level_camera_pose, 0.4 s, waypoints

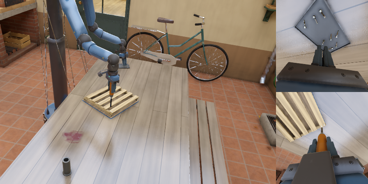R -84 829 1299, 0 100 0, 60 0 -80, 30. L -18 1028 2122, 21 96 -16, 61 0 79, 8. Base. Camera 1065, 6 54 84, 99 -12 0
R479707575500600500560500420030 L495757780521596484561500579008 B500500500

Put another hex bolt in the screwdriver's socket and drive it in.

R479707575500600500560500420001 L495762781521596484563500577009
